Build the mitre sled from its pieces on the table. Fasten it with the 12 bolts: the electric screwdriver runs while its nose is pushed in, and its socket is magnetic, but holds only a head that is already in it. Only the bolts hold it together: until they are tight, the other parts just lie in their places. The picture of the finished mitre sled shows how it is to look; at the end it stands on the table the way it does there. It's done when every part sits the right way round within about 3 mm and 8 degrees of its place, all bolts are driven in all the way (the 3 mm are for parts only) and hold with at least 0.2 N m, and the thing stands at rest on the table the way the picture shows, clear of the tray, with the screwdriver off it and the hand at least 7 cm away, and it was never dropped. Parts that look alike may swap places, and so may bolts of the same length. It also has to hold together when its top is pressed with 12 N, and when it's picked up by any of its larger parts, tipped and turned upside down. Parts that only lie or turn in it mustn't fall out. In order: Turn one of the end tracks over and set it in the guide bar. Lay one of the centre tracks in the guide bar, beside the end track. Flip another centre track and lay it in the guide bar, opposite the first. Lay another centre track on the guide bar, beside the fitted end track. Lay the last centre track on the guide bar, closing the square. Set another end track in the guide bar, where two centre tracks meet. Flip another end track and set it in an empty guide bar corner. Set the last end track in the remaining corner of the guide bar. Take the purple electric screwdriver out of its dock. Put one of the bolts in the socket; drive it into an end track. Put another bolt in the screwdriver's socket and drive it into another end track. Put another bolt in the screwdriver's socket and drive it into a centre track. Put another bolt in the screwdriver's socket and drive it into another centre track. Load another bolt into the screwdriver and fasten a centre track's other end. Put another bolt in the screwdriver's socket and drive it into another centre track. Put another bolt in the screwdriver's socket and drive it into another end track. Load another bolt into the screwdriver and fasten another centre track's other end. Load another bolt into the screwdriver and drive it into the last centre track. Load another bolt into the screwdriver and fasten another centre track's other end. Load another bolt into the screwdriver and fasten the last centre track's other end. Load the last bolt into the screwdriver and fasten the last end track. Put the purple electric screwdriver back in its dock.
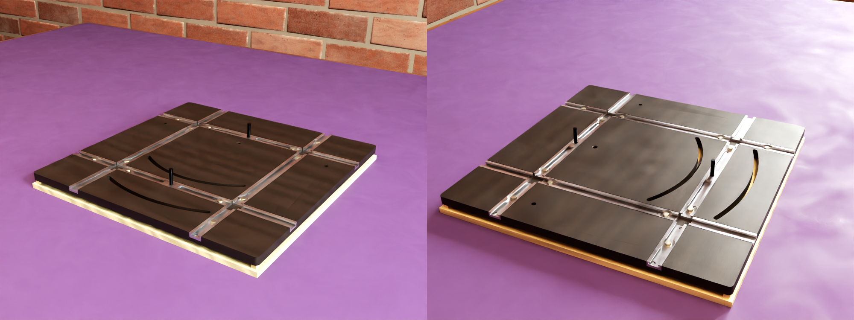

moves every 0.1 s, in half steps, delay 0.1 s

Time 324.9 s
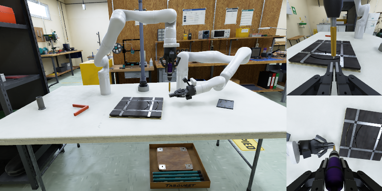C519 R541549504499600499400499503031e463469516 L544590504402522502502500600004e678535542

hold
hold
R500498500 L500500500500500500495
hold
hold
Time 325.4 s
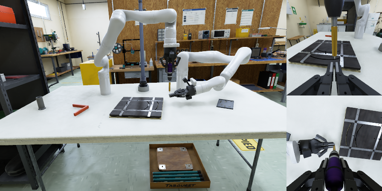C519 R541549504499600500400499503031e463469516 L544590504402522502502500600004e678535542

R500498500
hold
hold
hold
hold
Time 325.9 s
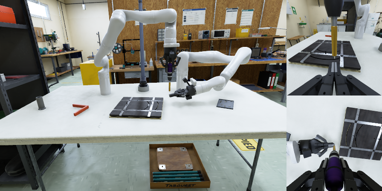C519 R541549504499600500400499503031e463469516 L544591504402522502502500600000e678535542

hold
hold
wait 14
R498498498 L502500500500500500514
R486496495 L512498499500500500511
R469494490 L522494498
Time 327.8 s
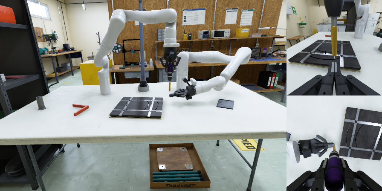C519 R541549504499600500400499503031e463469516 L544590504402522502502500600000e678535542

R448498480 L528490496
R430504474 L534486493
R409510467 L553488488498500494500
R401508466 L575492482495502486500
R397510466 L594498476490504471500
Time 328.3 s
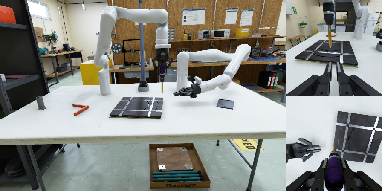C519 R529550499499600500400499503031e448463513 L551588503403522501501500600011e679528547

R399512466 L604502473484506457500
R399512464e413484495 L608502473482510447500
R397512462 L608504475484512445500
R399512464 L606504475484514445500
R399514464 L608504473483514443500
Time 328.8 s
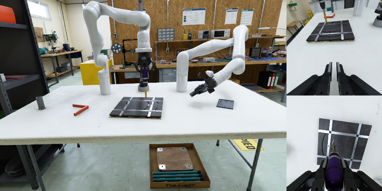C519 R501553490500600500400500503031e425457512 L577588497416554501508511599011e672495552

R399516464 L610504471485516443500
R403520464 L610504471487516443500
R423530472 L610504473491518443500
R446536480 L610504473491520443500
R471536490 L610510473493520442500
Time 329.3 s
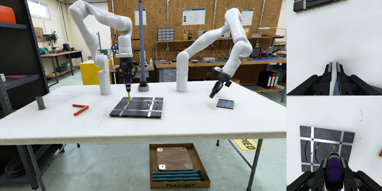C519 R473559480500600500400500503031e406455514 L609589489457590501530514594011e655469550

R490528495 L606516473495518444500
R498518500 L588526475496516456500
R500508500 L569534480498512470500
R500504500 L541536491499506482500
R502502500 L520528494
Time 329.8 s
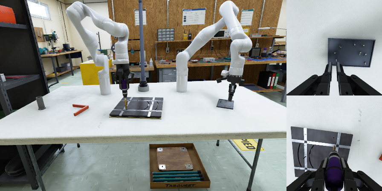C519 R469566478499600500400499503031e404457512 L634595483496600500547502588011e642461540

L508518497
L504512500
hold
L500506500
hold
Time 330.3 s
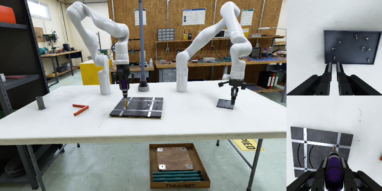C519 R470567478499600500400499503031e404458511 L637599482500600500548500588011e643463537

hold
hold
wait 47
R500500500 L498500500
R500500498 L494506504500498500500
R500502498 L489512509500496500500
